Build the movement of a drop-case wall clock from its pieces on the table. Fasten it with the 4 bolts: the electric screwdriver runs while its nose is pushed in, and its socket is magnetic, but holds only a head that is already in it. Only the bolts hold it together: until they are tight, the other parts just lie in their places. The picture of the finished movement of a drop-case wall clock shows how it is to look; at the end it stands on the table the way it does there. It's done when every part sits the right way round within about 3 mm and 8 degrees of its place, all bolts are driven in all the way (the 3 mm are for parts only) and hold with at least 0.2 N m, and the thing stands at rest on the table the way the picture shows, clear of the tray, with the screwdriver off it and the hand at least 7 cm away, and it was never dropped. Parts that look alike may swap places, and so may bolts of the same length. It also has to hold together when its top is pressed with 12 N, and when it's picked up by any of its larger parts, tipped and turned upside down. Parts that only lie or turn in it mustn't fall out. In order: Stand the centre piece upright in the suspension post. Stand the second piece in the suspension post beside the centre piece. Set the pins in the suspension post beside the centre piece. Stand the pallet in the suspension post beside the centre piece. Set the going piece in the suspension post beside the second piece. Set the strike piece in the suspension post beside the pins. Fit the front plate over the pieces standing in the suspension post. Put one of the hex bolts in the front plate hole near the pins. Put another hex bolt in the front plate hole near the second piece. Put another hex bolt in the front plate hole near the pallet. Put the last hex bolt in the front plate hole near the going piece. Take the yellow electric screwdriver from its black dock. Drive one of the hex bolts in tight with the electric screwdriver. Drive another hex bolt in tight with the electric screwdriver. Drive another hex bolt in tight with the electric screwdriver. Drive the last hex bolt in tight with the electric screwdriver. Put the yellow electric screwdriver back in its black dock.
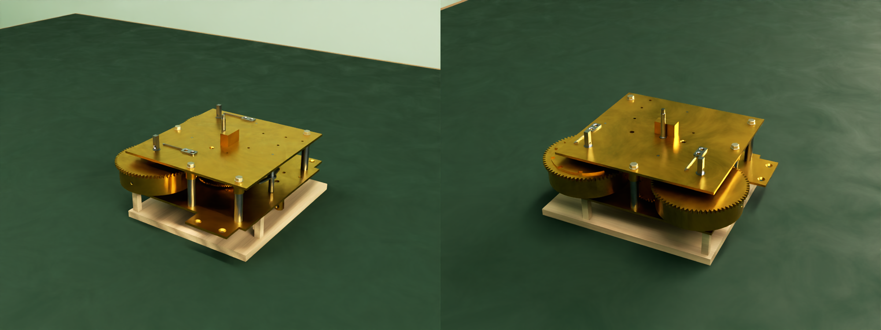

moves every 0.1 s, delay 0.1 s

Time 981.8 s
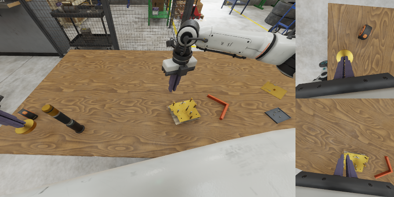C554 R528602337500600499595500530009e595536309 L350614293497600500483500599003e364537214 E488554

R490500502 L493499487499498500500 B484499574
R492499502501498500500 L495499489499498500500 B483499577
R493499501 L496499491500498500500 B482499580
R495500501500499501500 L497499493 B482499581
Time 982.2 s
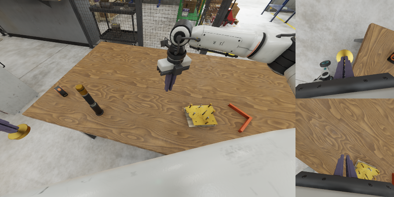C554 R524602338500600499594500534009e591536311 L347614288497600499480500598003e364536209 E488554

R496500500500499501500 L498499495500499500500 B482499582
R498500500 L500499497 B482498581
B482498580
R502500500 L501499501 B483499579
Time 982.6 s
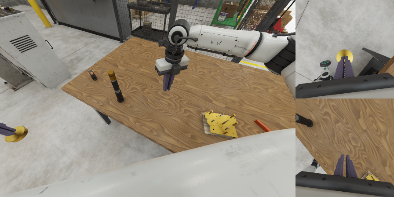C554 R522602338500600499594501535009e591536311 L346614286497600500479500598003e365536208 E488554

R503500500 L501499503 B483499577
R503500500500501500500 L502500505500501500500 B484499573
R506500499 L504499507 B485499568
R509500498500502500500 L505499509500502500500 B486499563
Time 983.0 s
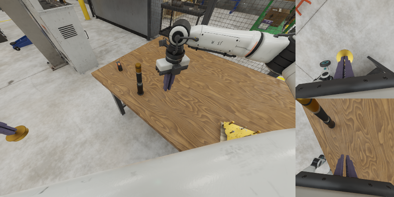C554 R523602338500600499594500534009e592536310 L347614287497600500479500598003e364536211 E488554

R510500498500502500500 L506499511 B487499558
R510500498500502500500 L507499512500502500500 B489499552
R511500498500503500500 L507499514500503500500e501497513 B490500545
R513501498500503500500 L508499516500503500500 B491500538
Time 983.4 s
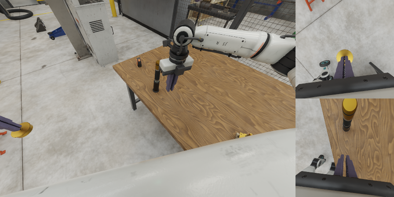C554 R527602337500600499595500531009e597536308 L350614292498600500482500598003e364537217 E488554

R513501497500503500500 L508499516500503501500 B493500531
R514501497500503500500 L509500516500503501500 B495500523
R515500497500503500500 L511499518500503500500 B497500515
R516500496500504500500 L512499519500504500500
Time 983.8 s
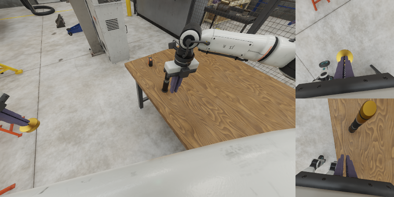C554 R533603336500600499596500526009e603537304 L353616299497600500487500599003e365538226 E488554

R515500496500504501500 L511499518500504500500 B497500501
R512500497500503501500 L509499515500503500500e503497515 B489500500
R508499497e506502496 L505498508 B480500500
R504499497 L503498502e500499503 B471500500
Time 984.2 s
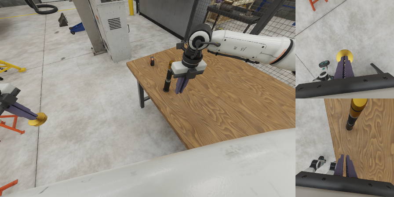C554 R539604334499600499598501521009e609538298 L358617306497600499492500600003e367540230 E488554

R502499498 L502499501 B463500500
B455500500
B449500500
R500500499 B443500501
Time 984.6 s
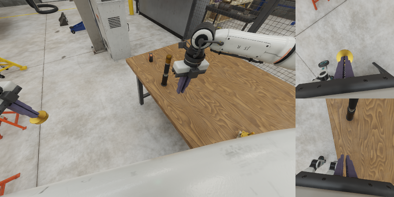C554 R540603334499600499598501522009e609537297 L358615307497600500492500600003e367537230 E488554

R499500499 L499499498 B438500501
R500500499 L500499499 B435500500
B433500500
B432500500
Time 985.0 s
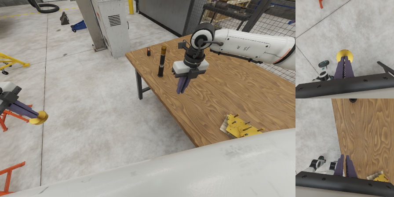C554 R540603334499600499598501522009e609537296 L358615307497600500492500600003e367537229 E488554

L500499500 B431500500
B432500500
B435500500
B438500500
